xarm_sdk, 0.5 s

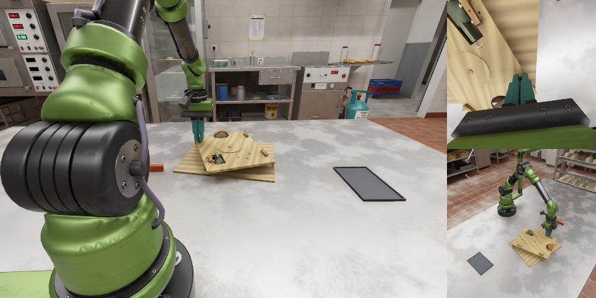R 470 -59 58, 1 0 -100, 10 100 0, 6. Camera -174 -122 314, 90 -2 -43, -3 -100 -1
arm.set_servo_cartesian([469.8, -58.9, 58.3, -179.9, 0.5, 174.5])
arm.set_gripper_position(57)

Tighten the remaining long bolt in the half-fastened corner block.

arm.set_servo_cartesian([471.4, -54.4, 57.3, -179.8, 0.2, 130.6])
arm.set_gripper_position(58)
